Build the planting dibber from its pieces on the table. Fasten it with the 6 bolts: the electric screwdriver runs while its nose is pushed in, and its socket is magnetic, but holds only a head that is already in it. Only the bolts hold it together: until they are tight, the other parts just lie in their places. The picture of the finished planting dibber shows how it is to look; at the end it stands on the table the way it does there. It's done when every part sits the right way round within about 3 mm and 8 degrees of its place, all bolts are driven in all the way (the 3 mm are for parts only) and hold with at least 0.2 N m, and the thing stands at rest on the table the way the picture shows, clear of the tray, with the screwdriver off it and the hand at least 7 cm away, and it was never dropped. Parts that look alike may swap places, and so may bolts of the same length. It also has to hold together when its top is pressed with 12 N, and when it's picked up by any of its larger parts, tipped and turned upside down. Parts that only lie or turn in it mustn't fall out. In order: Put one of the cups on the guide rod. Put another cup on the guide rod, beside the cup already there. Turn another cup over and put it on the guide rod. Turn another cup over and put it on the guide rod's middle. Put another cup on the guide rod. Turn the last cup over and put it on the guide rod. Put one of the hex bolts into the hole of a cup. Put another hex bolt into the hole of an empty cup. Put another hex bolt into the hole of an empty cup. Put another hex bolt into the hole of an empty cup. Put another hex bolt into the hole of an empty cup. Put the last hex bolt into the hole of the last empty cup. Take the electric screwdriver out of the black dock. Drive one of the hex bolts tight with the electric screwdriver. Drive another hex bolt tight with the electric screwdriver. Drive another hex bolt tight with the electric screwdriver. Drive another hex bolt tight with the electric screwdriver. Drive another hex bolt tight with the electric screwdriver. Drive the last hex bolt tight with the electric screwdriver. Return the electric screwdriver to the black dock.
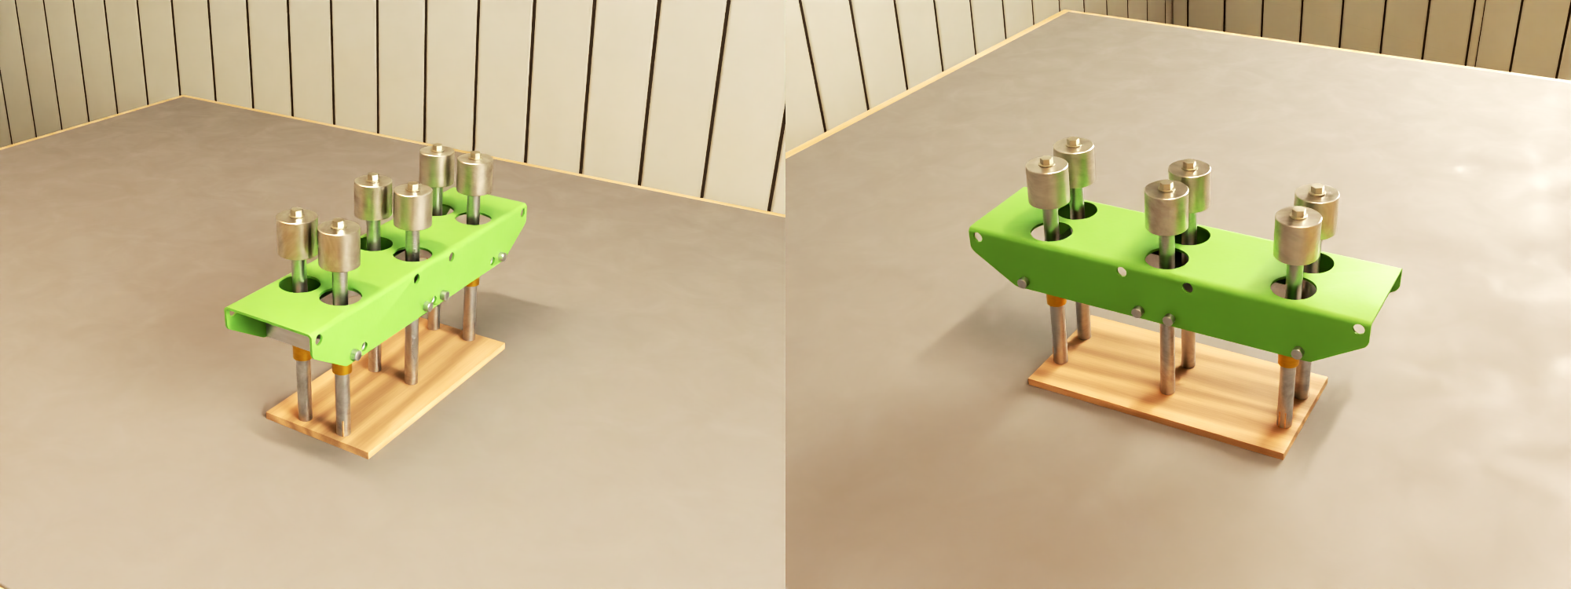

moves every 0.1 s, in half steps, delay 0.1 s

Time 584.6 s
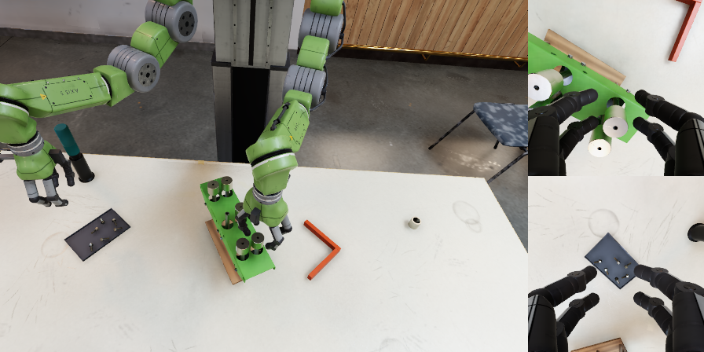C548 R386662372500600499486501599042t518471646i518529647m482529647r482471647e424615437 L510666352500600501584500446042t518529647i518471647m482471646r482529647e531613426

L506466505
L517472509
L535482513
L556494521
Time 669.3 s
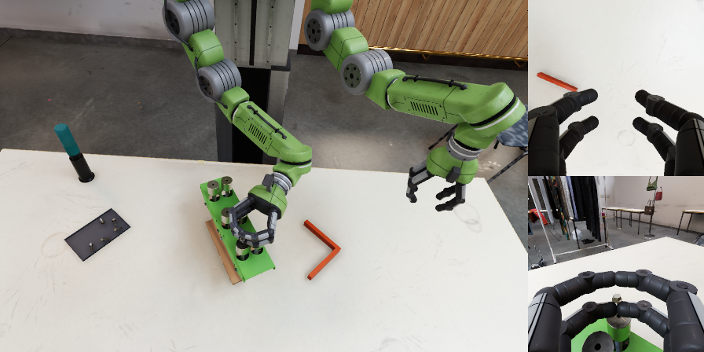C548 R497657341451519415414500550000t518495630i518505630m482508629r482494628e475626447 L606645368501600500593500464042t518529647i518471647m482471646r482529647e569604433

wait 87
R496500502
R496502502
R496504502
R498504502
R498504504
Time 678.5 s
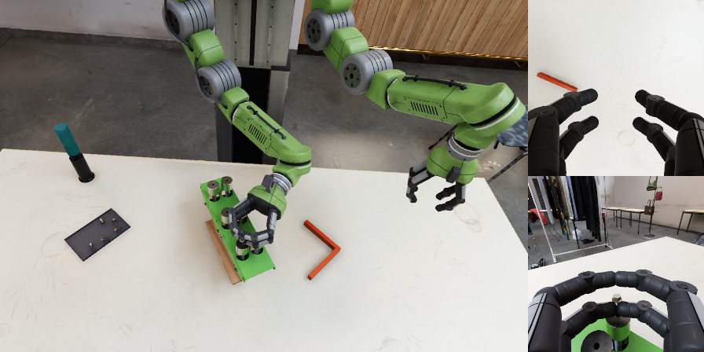C548 R497658341451519415414499550000t518495630i518505630m482508629r482494628e475626447 L606645368501600500593500464042t518529647i518471647m482471646r482529647e569604433

R498504504
hold
R498502500
R498500502
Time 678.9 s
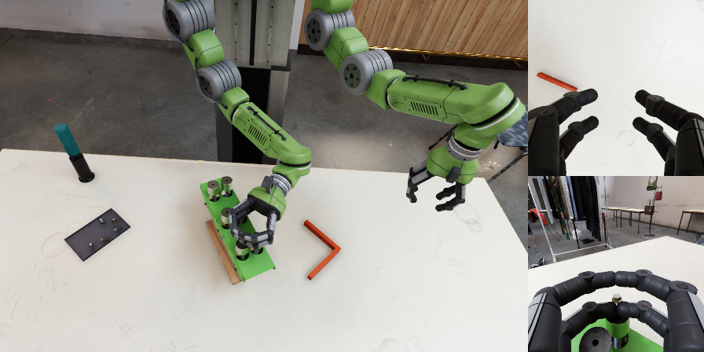C548 R497659342451519415414500550000t518495630i518505630m482508629r482494628e475626447 L606645368501600500593500464042t518529647i518471647m482471646r482529647e569604433

hold
R498498504
hold
R496500504
R496500502
hold
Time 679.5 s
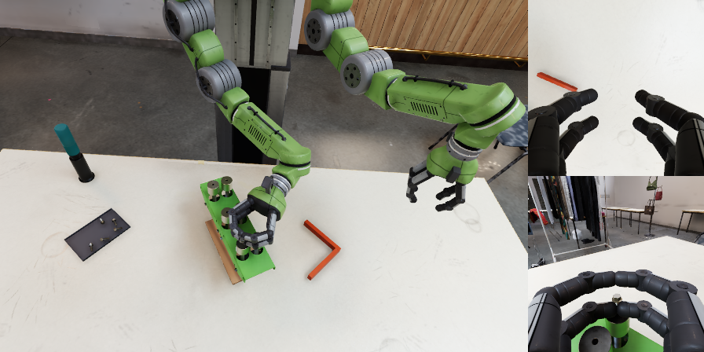C548 R497659342451519415414500550000t518495630i518505630m482508629r482494628e475626447 L606645368501600500593500464042t518529647i518471647m482471646r482529647e569604433

R498498500
hold
hold
hold
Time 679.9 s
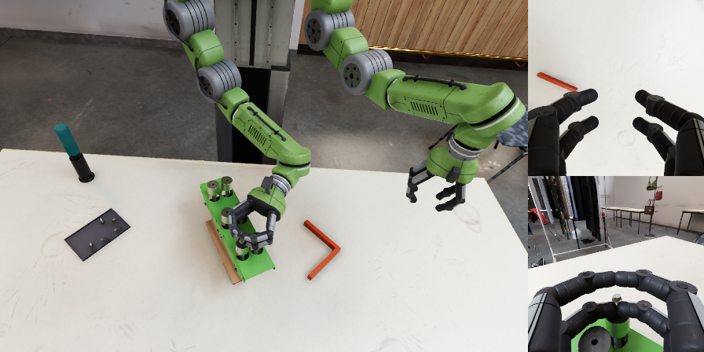C548 R496660342451519415414500550000t518495630i518505630m482508629r482494628e475626447 L606645368501600500593500464042t518529647i518471647m482471646r482529647e569604433

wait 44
R500500500
hold
R500498500
R500498502
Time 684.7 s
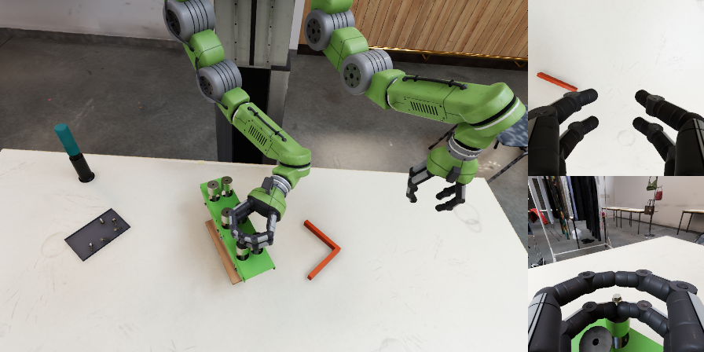C548 R497660341451519415414499550000t518495630i518505630m482508629r482494628e476626447 L606645368501600500593500464042t518529647i518471647m482471646r482529647e569604433

hold
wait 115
Rt500506496i500490493m500491495r500508495
Rt500498498i500499497m500499498r500500498
Rt500491501i500509500m500507501r500492501
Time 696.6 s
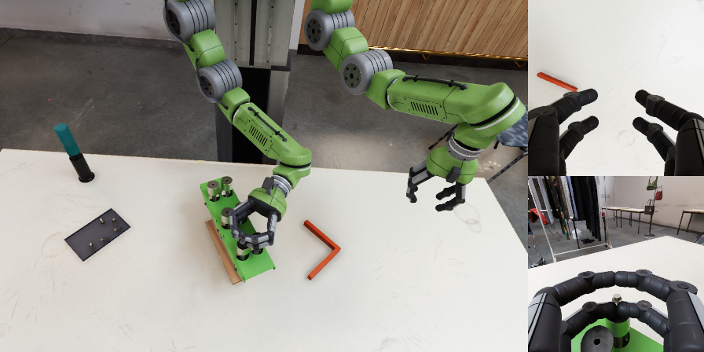C548 R497660341451519415414500550000t518494630i518505629m482508629r482494628e476625446 L606645368501600500593500464042t518529647i518471647m482471646r482529647e569604433

Rt500489502i500512501m500509502r500489502
Rt500492501m500510502
Rm500506502r500494502
Rt500499500i500502501m500504501
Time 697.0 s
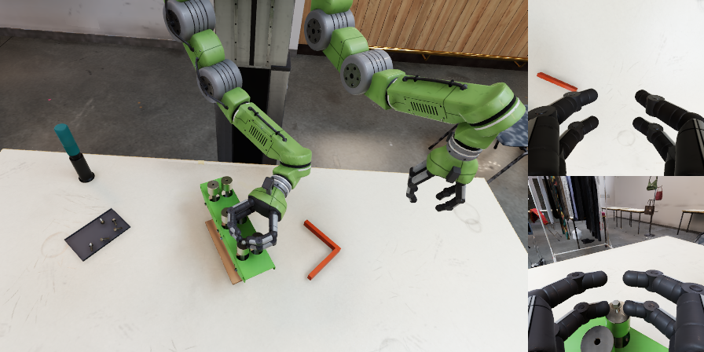C548 R497660341451519415414500550016t518484631i518516630m482516630r482484630e476625446 L606645368501600500593500464042t518529647i518471647m482471646r482529647e569604433

hold
R498492504
R501482510t500502500r500501500
R499472516i500499499m500499499r500501499
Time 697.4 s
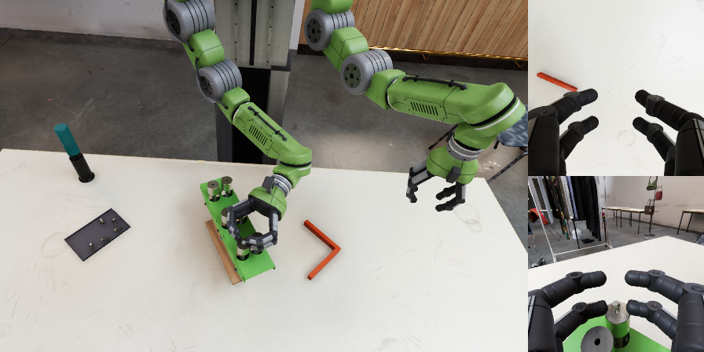C548 R497659342451519415414500550018t518483631i518517631m482519631r482483631e476626447 L606645368501600500593500464042t518529647i518471647m482471646r482529647e569604433

R494466519500500498500t500504498i500495497m500494497r500505497
R478468522501502492500t500506496i500490495m500489495r500510495
R456474526503504484500t500509495i500486493m500486493r500513493
R436488527504508472500i500489495r500511495
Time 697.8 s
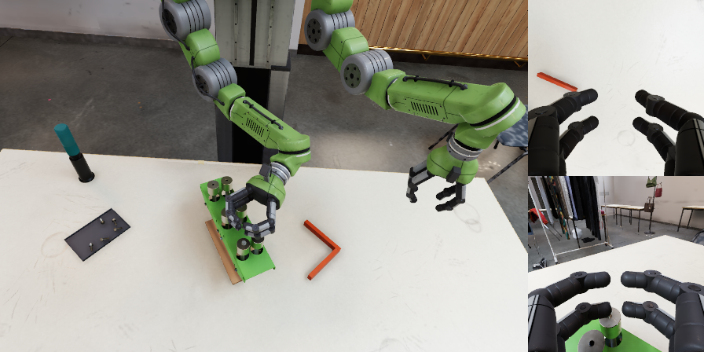C548 R495653346451522416414503551006t518489628i518511627m482511627r482489627e472627451 L606645368501600500593500464042t518529647i518471647m482471646r482529647e569604433

R420502531507514459500t500495503i500506504m500505504r500494504
R410514532508520449500i500509506r500492506
R402522532509524443500m500507505
R402526530511528443500
